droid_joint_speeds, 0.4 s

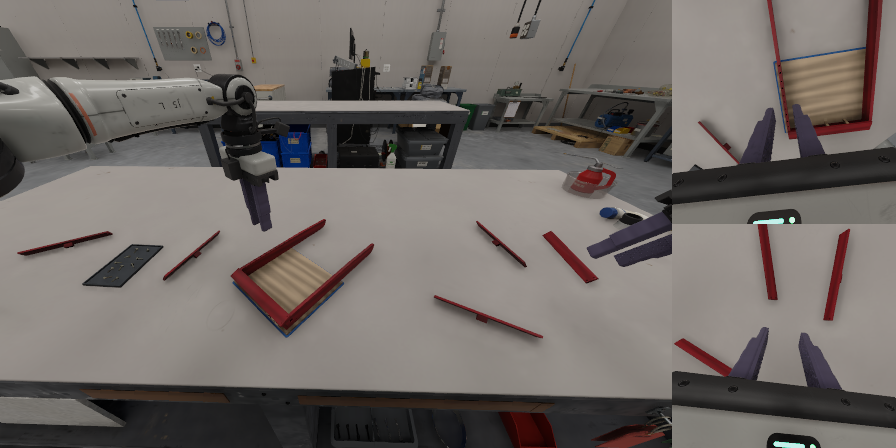R joints 122 79 -110 78 -75 83 8, 500 -523 131, 34 18 -92, -12 -96 -24, 47. L joints 114 22 -113 59 -64 90 -7, 586 194 133, 0 0 -100, -63 -78 -1, 28. Torso joints 205. Base. Camera 158 3 431, 82 3 -57, 4 -100 0

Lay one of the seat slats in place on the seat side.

[-0.43, 0.01, 0.02, -0.76, 0.57, -0.47, -0.74, 0.85, 0.00, 0.00, 0.00, 0.00, 0.00, 0.00, 0.00, 0.78, 0.000, 0.000, 0.000, 0.000]
